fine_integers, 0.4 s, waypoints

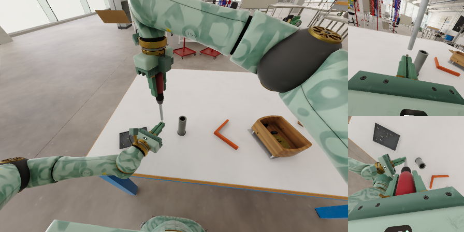R 505 92 1062, 0 0 -100, 86 -50 0, 35. L 497 96 873, 91 -42 -8, -42 -91 2, 2. Base. Head 6 48. Camera 178 8 1295, 67 6 -74, 10 -100 0
50467,9179,106234,-27217,-15674,33,3489,49680,9648,87275,20651,-4249,18945,223,0,0,0,961,8331

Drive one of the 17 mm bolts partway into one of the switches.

50397,9123,106173,-27203,-15687,19,2482,49603,9538,87473,20555,-4525,19117,485,3,0,1,960,8329
